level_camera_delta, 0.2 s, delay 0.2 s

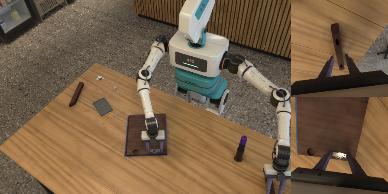R -90 1450 894, 0 100 0, 100 0 -3, 66. L 507 1417 586, -4 95 -32, 99 0 -13, 46. Base. Camera 1479, -8 74 67, 99 10 0

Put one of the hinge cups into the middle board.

R499493497500500500499 L500500500 B500500500
